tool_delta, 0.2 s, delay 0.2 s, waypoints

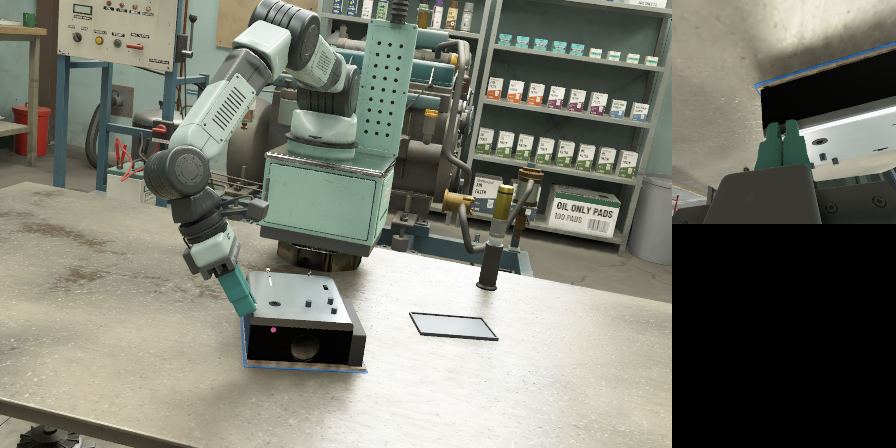R -82 413 1011, 52 85 5, -4 -3 100, 6. Camera 501, 4 26 97, 99 -14 0

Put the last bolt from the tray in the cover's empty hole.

R500500499500500499514
